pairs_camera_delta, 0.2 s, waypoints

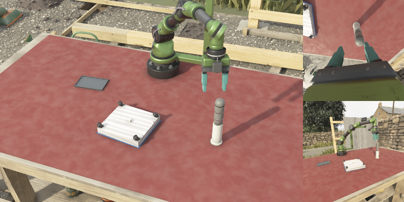R 232 -51 1491, 3 88 47, 100 -4 1, 62. Camera 1116, -2 -80 -60

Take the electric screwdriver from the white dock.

position x=+21 y=+12 z=-6 rotation rx=+0.1 ry=-4.1 rz=-3.2
